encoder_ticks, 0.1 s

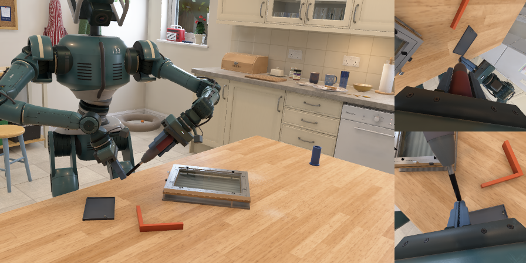R joints 64 33 -86 100 -112 54 -3, 459 -14 95, 17 47 -87, 94 -34 0, 1. L joints 70 36 -73 75 116 -78 34, 500 90 191, -24 -66 -71, 12 -74 66, 35. Torso joints 415. Base. Camera 1623 -395 614, -84 47 -28, 47 88 7
2782,2422,1068,3189,778,2664,2015,1,2840,2454,1214,2906,3373,1163,2437,35,415,0,0,2048

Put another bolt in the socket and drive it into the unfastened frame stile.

2782,2423,1069,3191,777,2662,2016,0,2843,2454,1210,2909,3373,1165,2473,1,416,0,0,2048
